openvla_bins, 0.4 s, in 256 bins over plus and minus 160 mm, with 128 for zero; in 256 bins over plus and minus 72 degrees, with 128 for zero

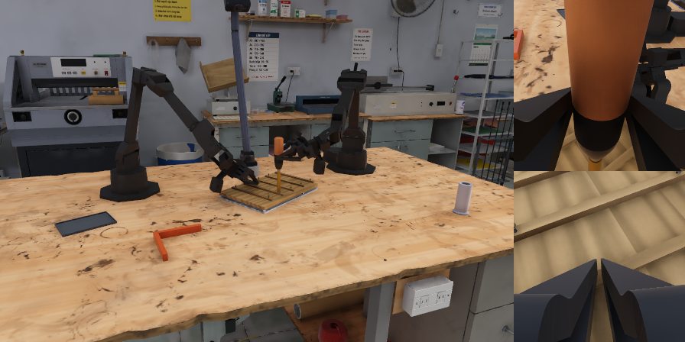R -6 43 1327, 65 55 52, 46 26 -85, 3. L 73 -47 1234, -93 37 -4, -17 -31 94, 30. Camera 1230, 1 -96 -29

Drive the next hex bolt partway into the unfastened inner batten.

128 128 128 128 128 128 10 128 130 129 128 129 128 77
